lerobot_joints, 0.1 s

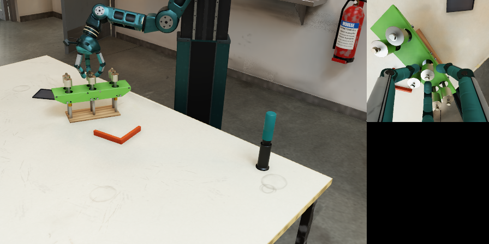R joints 94 22 77 32 -75 125, 103 -466 939, 0 0 -100, -76 65 0, 42, tips 0 -29 153, 25 15 152, -25 14 152. Torso joints 835. Base. Camera 1713 -118 1572, -89 2 -46, 0 100 5
{"j1.pos": 94.2, "j2.pos": 21.6, "j3.pos": 77.1, "j4.pos": 32.2, "j5.pos": -75.0, "j6.pos": 124.6, "grip.pos": 28, "thumb_x.pos": 0.0, "thumb_y.pos": -29.3, "thumb_z.pos": 152.7, "index_x.pos": 25.3, "index_y.pos": 14.6, "index_z.pos": 152.3, "middle_x.pos": -24.9, "middle_y.pos": 14.4, "middle_z.pos": 151.9, "t1.pos": 834.9, "forward.pos": 0.0, "left.pos": 0.0, "turn_left.pos": 0.0}

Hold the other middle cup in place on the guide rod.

{"j1.pos": 94.2, "j2.pos": 21.6, "j3.pos": 77.1, "j4.pos": 32.2, "j5.pos": -75.1, "j6.pos": 124.6, "grip.pos": 23, "thumb_x.pos": 0.0, "thumb_y.pos": -24.1, "thumb_z.pos": 152.6, "index_x.pos": 21.3, "index_y.pos": 12.6, "index_z.pos": 152.3, "middle_x.pos": -21.9, "middle_y.pos": 12.4, "middle_z.pos": 152.9, "t1.pos": 834.9, "forward.pos": -0.3, "left.pos": 0.0, "turn_left.pos": 0.0}
